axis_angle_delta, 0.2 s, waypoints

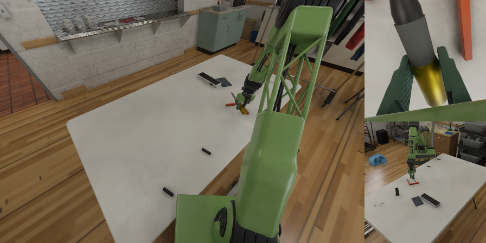R 798 -210 44, 8 1 -100, 24 -97 0, 34. Base. Head 2 48. Camera 19 197 747, 67 2 -74, 3 -100 0

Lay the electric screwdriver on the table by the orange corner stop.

position: -0.1 0.1 -1.4; rotation: 0.12 -0.74 0.66 0.4; gripper: 0.0
